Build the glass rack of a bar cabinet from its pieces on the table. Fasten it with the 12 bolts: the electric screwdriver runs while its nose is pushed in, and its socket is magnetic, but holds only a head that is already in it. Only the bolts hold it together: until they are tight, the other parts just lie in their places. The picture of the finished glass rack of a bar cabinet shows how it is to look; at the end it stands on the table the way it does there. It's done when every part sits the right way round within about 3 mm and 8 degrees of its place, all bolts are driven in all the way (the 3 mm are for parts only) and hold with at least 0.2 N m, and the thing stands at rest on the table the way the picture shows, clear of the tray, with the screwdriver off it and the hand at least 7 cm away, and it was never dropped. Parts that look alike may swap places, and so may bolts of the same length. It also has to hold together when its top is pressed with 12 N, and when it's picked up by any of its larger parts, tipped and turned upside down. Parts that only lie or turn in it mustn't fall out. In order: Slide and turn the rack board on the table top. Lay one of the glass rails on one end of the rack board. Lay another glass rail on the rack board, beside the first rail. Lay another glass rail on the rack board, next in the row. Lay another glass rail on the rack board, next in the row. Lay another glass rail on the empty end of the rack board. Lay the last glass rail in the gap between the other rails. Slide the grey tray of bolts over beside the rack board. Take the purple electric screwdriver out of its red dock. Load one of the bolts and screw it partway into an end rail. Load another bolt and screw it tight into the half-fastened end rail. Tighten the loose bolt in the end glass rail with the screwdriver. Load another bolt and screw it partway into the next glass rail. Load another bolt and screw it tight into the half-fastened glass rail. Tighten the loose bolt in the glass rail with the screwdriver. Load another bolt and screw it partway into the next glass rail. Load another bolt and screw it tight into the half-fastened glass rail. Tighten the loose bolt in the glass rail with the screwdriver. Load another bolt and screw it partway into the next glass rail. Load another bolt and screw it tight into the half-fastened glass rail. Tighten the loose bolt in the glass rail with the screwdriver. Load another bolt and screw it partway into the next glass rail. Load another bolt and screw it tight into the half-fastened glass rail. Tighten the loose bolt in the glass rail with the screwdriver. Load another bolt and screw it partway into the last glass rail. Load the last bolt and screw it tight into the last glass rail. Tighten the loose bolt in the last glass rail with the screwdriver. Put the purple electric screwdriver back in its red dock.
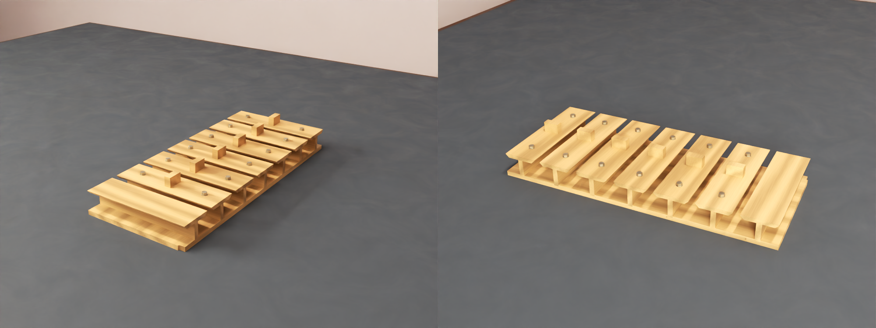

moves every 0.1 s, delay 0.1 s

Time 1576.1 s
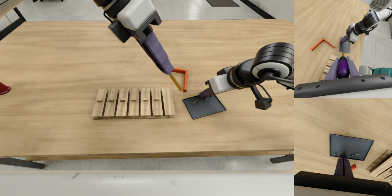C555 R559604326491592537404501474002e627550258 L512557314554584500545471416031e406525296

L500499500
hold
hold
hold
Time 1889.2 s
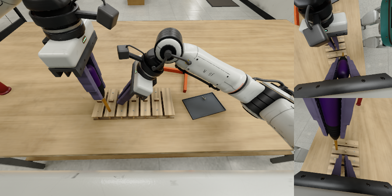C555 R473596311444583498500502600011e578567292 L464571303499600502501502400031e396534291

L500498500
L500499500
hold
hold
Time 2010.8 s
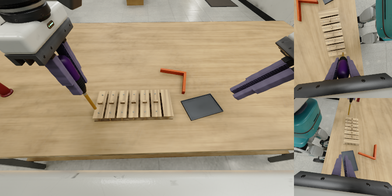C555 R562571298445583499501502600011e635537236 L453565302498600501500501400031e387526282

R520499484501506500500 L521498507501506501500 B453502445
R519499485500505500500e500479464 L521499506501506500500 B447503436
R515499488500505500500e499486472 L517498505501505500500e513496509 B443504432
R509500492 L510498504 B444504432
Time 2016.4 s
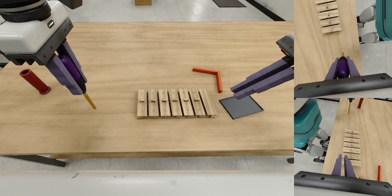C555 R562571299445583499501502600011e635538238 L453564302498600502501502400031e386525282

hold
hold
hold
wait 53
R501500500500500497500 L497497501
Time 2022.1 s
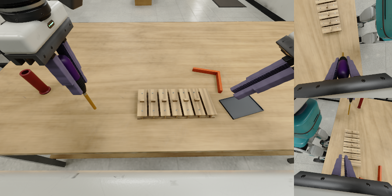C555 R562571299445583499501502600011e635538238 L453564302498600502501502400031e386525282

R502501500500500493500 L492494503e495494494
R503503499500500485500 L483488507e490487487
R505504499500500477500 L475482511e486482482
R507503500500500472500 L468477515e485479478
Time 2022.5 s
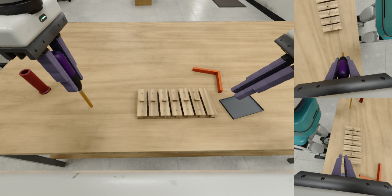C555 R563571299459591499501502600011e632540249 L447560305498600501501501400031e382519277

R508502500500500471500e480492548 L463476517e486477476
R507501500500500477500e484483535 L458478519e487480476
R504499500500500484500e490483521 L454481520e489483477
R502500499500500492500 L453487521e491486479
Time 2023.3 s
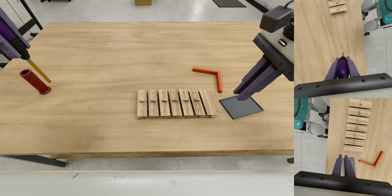C555 R567572298500600499502501600011e625535265 L412548321498600501500501400031e374508262

R500500500 L453496521
L458497520501501501500
L463499518
L471501515
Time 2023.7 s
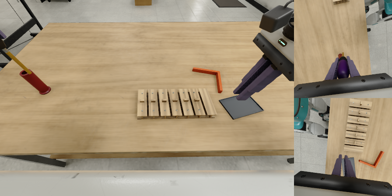C555 R567572299500600499502501600011e625535265 L390546331499600501499501400031e375508263

L478503512e505497506
L484503509
L490501506
L495500503
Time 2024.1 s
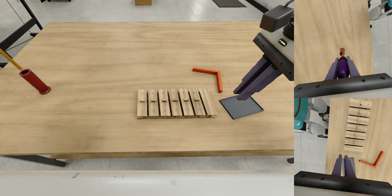C555 R567572298500600498502502600011e625535265 L381547335499600501499501400031e377507265

hold
hold
hold
hold
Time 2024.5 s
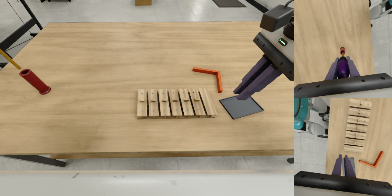C555 R567572299500600498502502600011e625535265 L380547336498600502499502400031e377507265

hold
hold
hold
hold
hold
hold
L500499500
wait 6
L500500500
L500502500
L500506500
L500512500
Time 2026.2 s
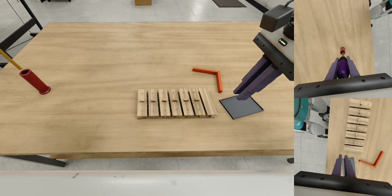C555 R567572299500600498502502600011e625535265 L380548336498600502499502400031e377508265

L499517501
L499522501
L499526501
L499529501
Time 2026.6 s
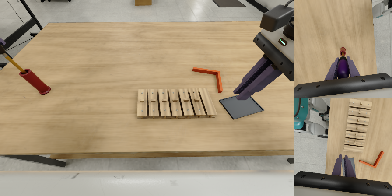C555 R567572299500600498502502600011e625535265 L380558336498600502499502400031e374512264

L499529500
L500529500e495508495
L500527500
L500523500
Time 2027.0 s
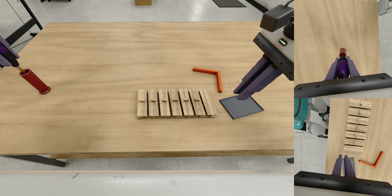C555 R567572298500600498502502600011e625535265 L379570336498600502499502400031e372515262

L500518500
L500513500
L501508500
L501504500
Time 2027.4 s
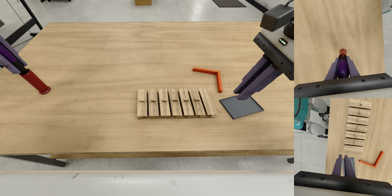C555 R567572299500600498502502600011e625535265 L380578336499600502499502400031e371518262

L500502500
hold
hold
L500500499
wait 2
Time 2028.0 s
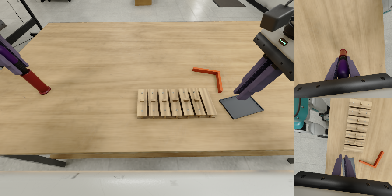C555 R567572298500600498502502600011e625535265 L380579337498600502499502400031e371519262

L499501499499500500525
hold
hold
hold
L500500500
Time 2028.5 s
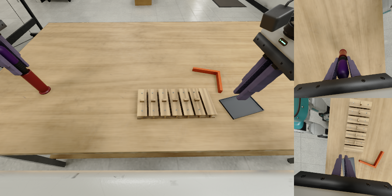C555 R567572299500600498502502600011e625535265 L380579336498600501499501400046e371519262

hold
L501499500
L500496500
L500491501
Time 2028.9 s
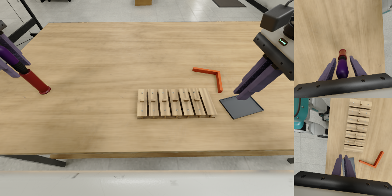C555 R567572299500600498502502600011e625535265 L380578336498600501499501400056e371519262

L500483501
L500473500
L500463500e505485503
L501457500
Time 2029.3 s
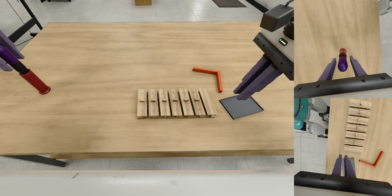C555 R567572299500600498502502600011e625535265 L380569337498600501499501400056e372517263

L502459501
L501466501
L500475500
L500485499
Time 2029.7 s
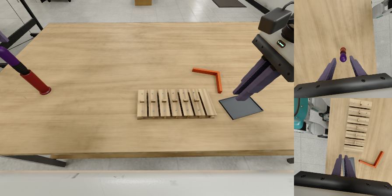C555 R567573299500600498502502600011e625535265 L380553337499600501499501400056e375511265

R500500500 L500493499
L500498500
hold
hold
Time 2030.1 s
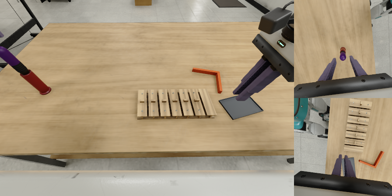C555 R567572299500600499502501600011e625535265 L380551337498600501499501400056e377509266

hold
hold
hold
hold
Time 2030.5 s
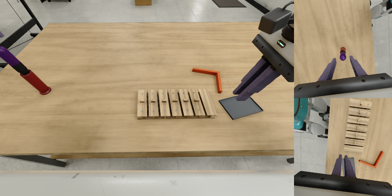C555 R567573299500600498502502600011e625535265 L380551337498600501499501400056e377509266

hold
hold
hold
hold
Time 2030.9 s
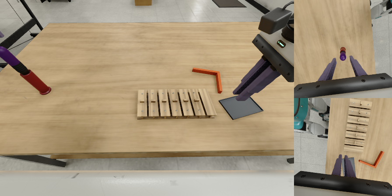C555 R567573299500600498502502600011e625535265 L380551337498600501499501400056e377509266

done
